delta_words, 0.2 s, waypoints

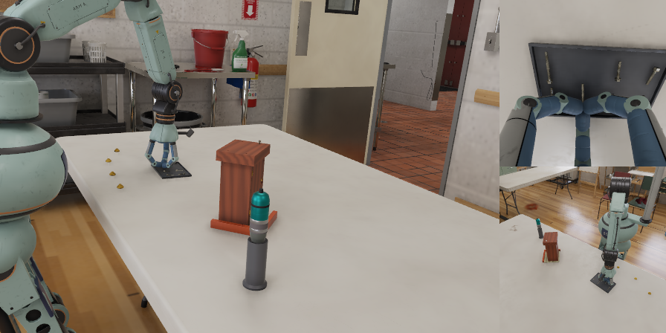R -260 484 1510, -5 100 -3, -4 -3 -100, 1, tips 0 -8 132, 8 4 132, -7 4 132. Base. Camera 494, 2 29 96, 100 -6 0

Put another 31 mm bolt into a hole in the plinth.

R up 10 away 1 close 1t500503498i494497496m506496496 B500500500
